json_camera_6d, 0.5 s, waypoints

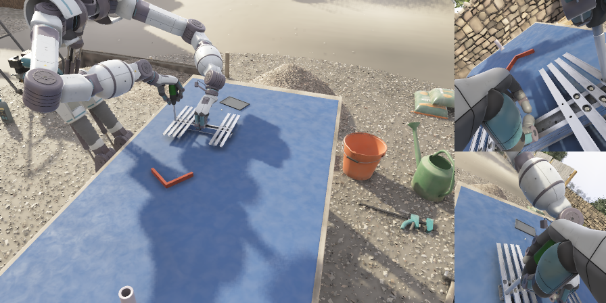R -269 -258 1717, 16 73 66, 78 -50 37, 20, tips 22 37 153, 34 76 154, 9 79 154. L -128 -115 1742, -5 88 48, 30 -45 84, 0, tips 25 -45 132, 27 -72 135, 9 -54 93. Base. Camera 968, 2 -81 -59
{"right": {"position": [-0.269, -0.258, 1.717], "rotation": [-0.603, -0.461, 0.651, 0.782, -0.502, 0.369], "gripper": 0.020, "thumb": [0.022, 0.037, 0.153], "index": [0.034, 0.076, 0.154], "middle": [0.009, 0.079, 0.154]}, "left": {"position": [-0.128, -0.115, 1.742], "rotation": [-0.954, -0.187, 0.235, 0.296, -0.446, 0.844], "gripper": 0.000, "thumb": [0.025, -0.045, 0.132], "index": [0.027, -0.072, 0.135], "middle": [0.009, -0.054, 0.093]}, "base": [0.000, 0.000, 0.000]}

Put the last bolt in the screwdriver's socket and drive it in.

{"right": {"position": [-0.268, -0.278, 1.701], "rotation": [-0.603, -0.463, 0.650, 0.783, -0.501, 0.369], "gripper": 0.006, "thumb": [0.024, 0.067, 0.142], "index": [0.031, 0.062, 0.149], "middle": [0.008, 0.064, 0.148]}, "left": {"position": [-0.128, -0.119, 1.739], "rotation": [-0.954, -0.188, 0.235, 0.296, -0.445, 0.845], "gripper": 0.001, "thumb": [0.024, -0.043, 0.135], "index": [0.026, -0.072, 0.135], "middle": [0.009, -0.054, 0.093]}, "base": [0.000, 0.000, 0.000]}
